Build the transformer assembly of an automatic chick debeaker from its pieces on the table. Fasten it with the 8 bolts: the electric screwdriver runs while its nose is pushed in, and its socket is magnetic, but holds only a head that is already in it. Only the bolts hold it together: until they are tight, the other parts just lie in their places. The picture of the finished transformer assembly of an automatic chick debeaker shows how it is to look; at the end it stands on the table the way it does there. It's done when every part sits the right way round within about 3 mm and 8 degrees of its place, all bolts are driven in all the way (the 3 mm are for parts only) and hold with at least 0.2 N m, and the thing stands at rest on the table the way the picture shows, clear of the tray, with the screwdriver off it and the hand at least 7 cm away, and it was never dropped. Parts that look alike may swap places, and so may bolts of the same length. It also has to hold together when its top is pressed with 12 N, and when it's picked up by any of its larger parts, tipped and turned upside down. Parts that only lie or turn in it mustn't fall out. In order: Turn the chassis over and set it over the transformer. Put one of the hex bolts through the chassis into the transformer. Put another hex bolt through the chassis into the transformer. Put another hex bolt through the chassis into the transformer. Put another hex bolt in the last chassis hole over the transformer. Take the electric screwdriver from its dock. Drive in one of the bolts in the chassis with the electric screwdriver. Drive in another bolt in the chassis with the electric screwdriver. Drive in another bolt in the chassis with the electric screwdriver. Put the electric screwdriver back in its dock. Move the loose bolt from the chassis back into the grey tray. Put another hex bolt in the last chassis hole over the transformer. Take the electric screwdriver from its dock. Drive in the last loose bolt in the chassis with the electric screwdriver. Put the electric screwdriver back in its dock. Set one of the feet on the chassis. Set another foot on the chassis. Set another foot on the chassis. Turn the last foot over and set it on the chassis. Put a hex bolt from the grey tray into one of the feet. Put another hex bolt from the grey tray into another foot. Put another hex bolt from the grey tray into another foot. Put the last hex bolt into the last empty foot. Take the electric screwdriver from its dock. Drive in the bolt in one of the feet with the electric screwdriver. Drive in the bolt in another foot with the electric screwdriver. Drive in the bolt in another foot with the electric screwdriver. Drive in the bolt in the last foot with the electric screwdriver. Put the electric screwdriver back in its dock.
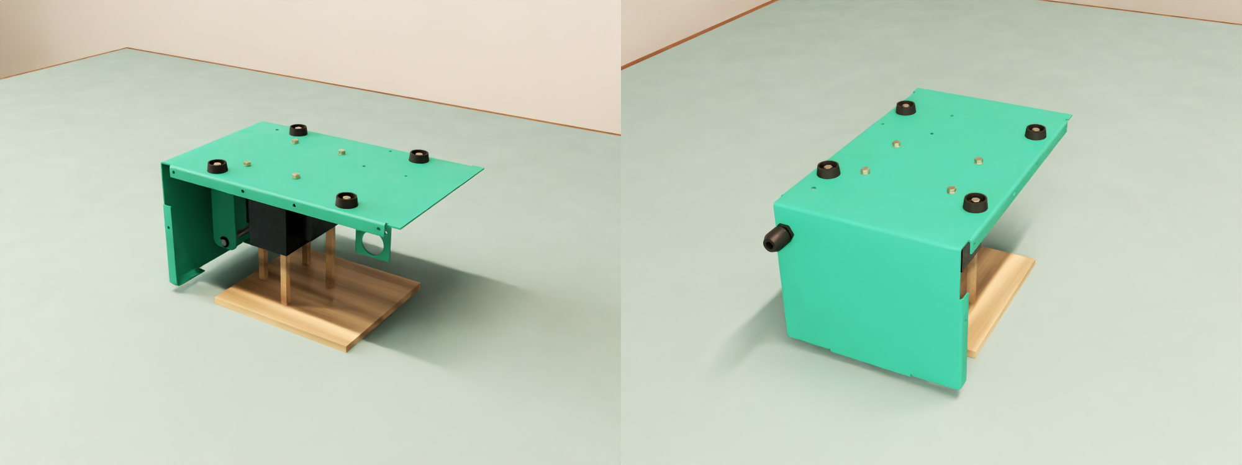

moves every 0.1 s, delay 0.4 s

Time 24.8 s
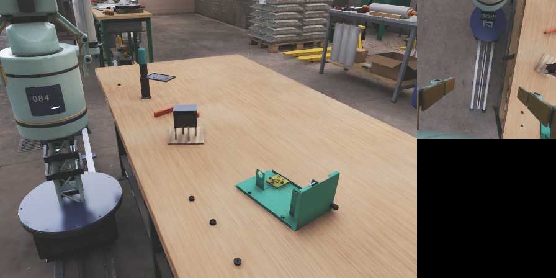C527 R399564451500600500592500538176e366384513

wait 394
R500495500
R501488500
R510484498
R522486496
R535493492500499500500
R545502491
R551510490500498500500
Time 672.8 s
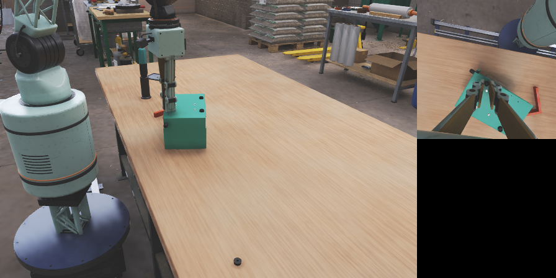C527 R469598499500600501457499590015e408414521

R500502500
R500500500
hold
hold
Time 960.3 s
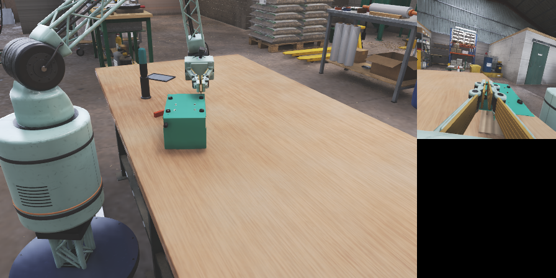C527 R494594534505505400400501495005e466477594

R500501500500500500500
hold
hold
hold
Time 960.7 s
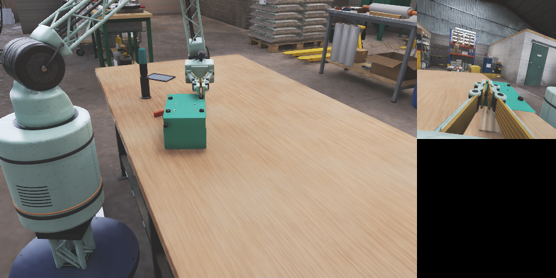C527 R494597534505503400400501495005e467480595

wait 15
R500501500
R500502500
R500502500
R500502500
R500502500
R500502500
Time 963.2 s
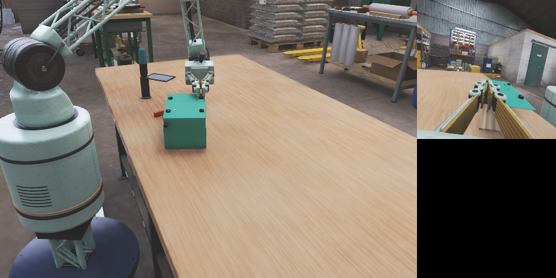C527 R494598534505503400400501495005e468482596

R500500500
hold
hold
hold
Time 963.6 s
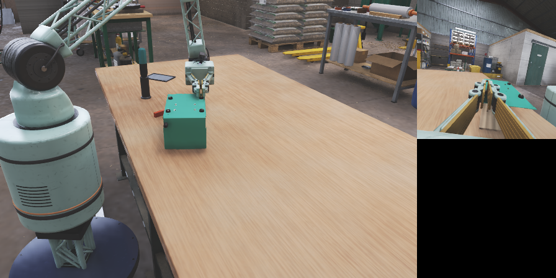C527 R494599534505503400400501495005e468482596

hold
hold
hold
hold
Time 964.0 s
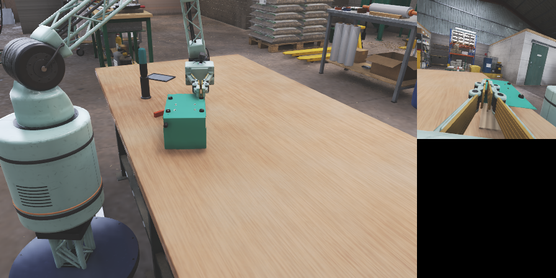C527 R494599534505503400400501495005e468482596

hold
hold
hold
hold
hold
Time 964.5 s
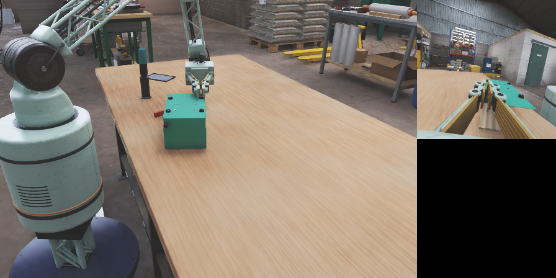C527 R494599534505503400400501495005e468482596

hold
hold
hold
hold
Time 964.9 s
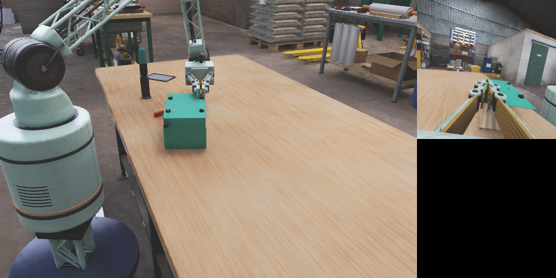C527 R494599534505503400400501495005e468482596

hold
hold
hold
hold
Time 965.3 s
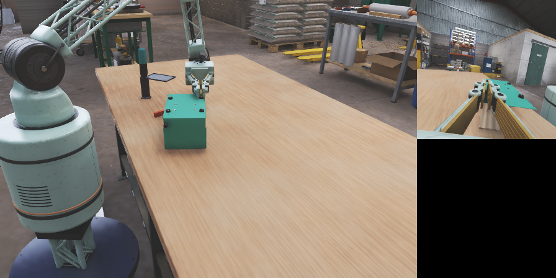C527 R494599534505503400400501495005e468482596

hold
R500499499
hold
hold
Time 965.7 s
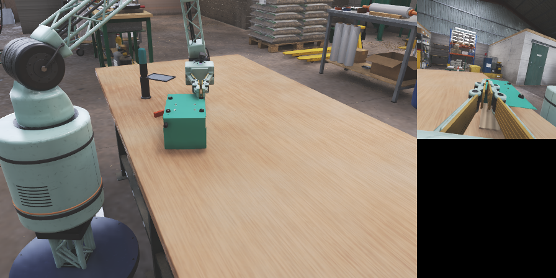C527 R494599534505503400400501495005e468482596

R500501500
R500502500
hold
R500500500
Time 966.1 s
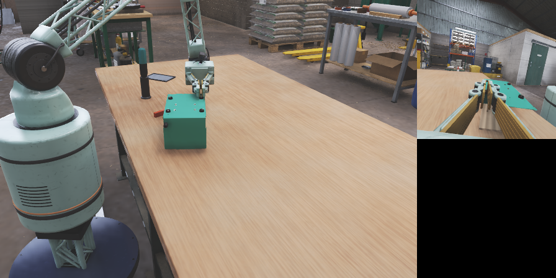C527 R494598534505503400400501495005e468482596

hold
hold
hold
hold
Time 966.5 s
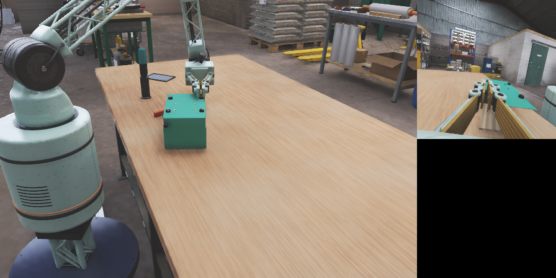C527 R494599534505503400400501495005e468482596

hold
hold
hold
hold
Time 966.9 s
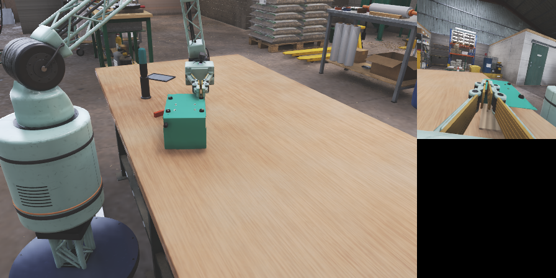C527 R494599534505503400400501495005e468482596

hold
hold
hold
hold
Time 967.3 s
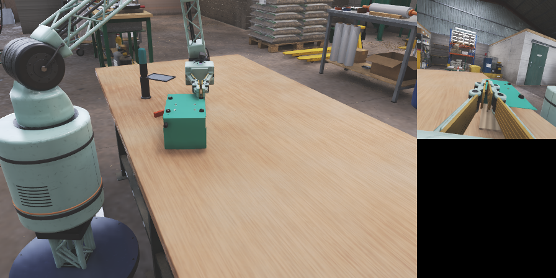C527 R494599534505503400400501495005e468482596

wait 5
R500500500500500500505
hold
hold
R500500500500500500496
hold
hold
R500500500500500500507
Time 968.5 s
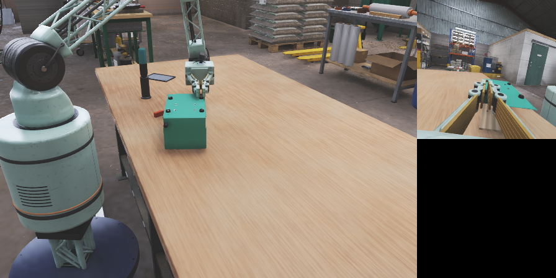C527 R494599534505503400400501495011e468482596

hold
hold
hold
hold
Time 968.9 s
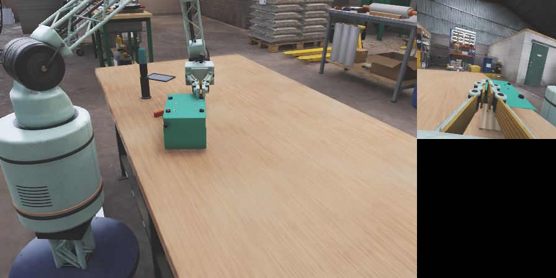C527 R494599534505503400400501495006e468482596

hold
hold
hold
hold
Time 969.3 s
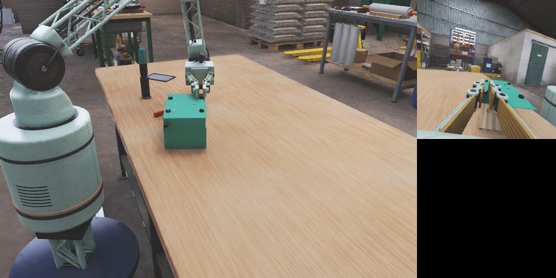C527 R494599534505503400400501495012e468482596

hold
hold
hold
hold
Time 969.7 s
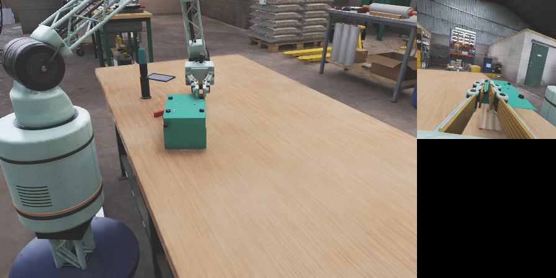C527 R494599534505503400400501495012e468482596

hold
hold
hold
hold
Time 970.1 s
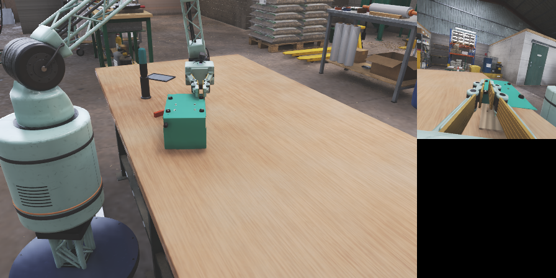C527 R494599534505503400400501495012e468482596

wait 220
R500494500
R499487501
R495479506502500500500
R490475512504499500500
R483473520509499500500
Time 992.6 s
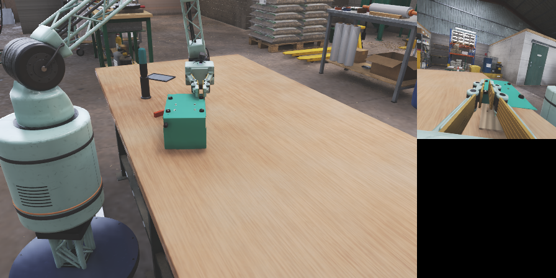C527 R494599534505503400400501495012e468482596

R478475525514498501500
R476477528518498502500
R475481529519499502500
R476484530519499502500
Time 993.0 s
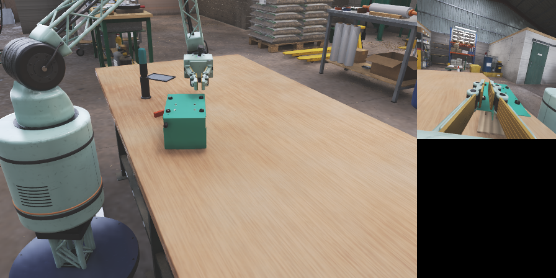C527 R491590537506508400400501494012e458468593

R475485530519499502504
R474485530520499503500
R474486531520499503507
R474487531520500503500
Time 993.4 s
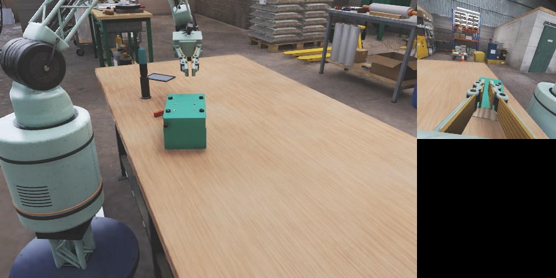C527 R481581548509532406400501491012e438446585

R475487531520500503506
R475487531520499504500
R474487531520499504506
R474487531520499504500
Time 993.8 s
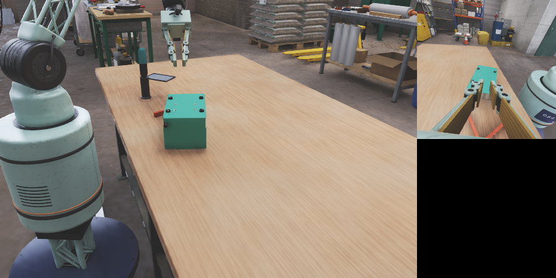C527 R472575559511553416401501487023e424433576

R475487531520499505506
R474487532520499505500
R474487532520499505507
R474487531520499505500
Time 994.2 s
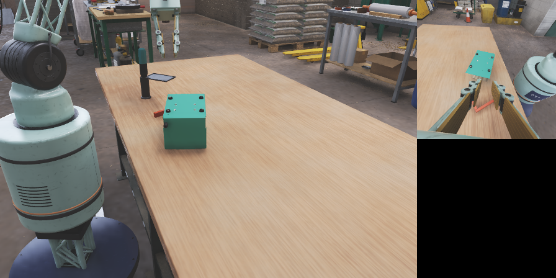C527 R460569574511576436401501484035e406418557

R475487531521498505506
R474488532521498506500
R473489532521498506504
R473492534520498506500
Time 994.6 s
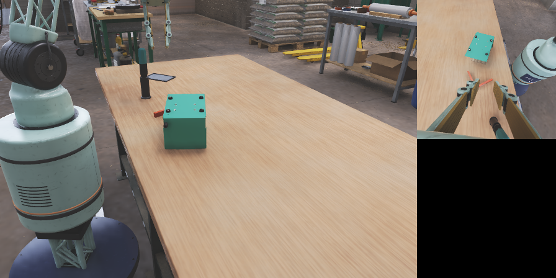C527 R451564585509589455402501481048e398412546

R472494534518499506500
R476502531514499505500
R482510524509500504500
R489515514505500502500
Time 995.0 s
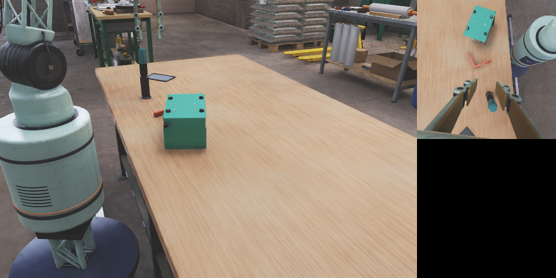C527 R440559598505598480403501478058e389406532

R496515506
R499510501
hold
R500500499501500501500
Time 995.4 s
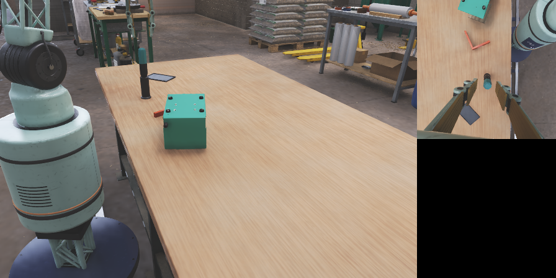C527 R429560611500600499403500476058e385405529

hold
hold
hold
hold
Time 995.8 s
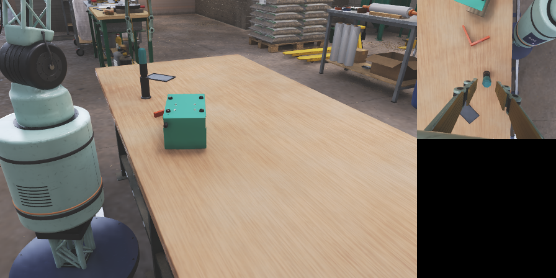C527 R429564612500600500403500476058e386406530

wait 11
R500502500500500500497
R499509501
R499517501500500500490
R499526501499500500500
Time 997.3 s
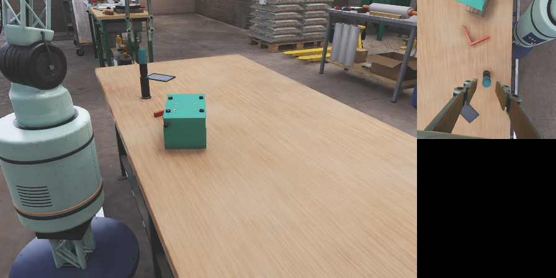C527 R429564611499600500403499476058e386406529

R499531500
R499534501
R500532500
R501527500
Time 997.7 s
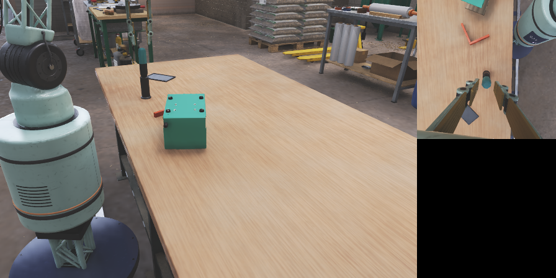C527 R429569612499600500403499476048e387406532

R500522499
R500516499
R500511500
R500505500
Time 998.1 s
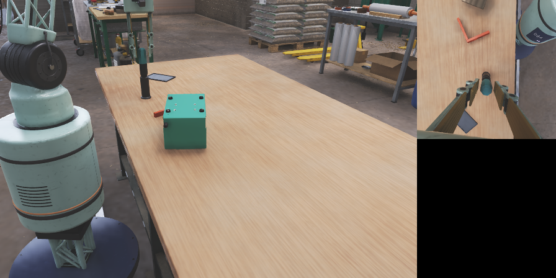C527 R428582612499600499403499476048e392409542

R500502500500499499500
R500500499
hold
R500500500500500500472
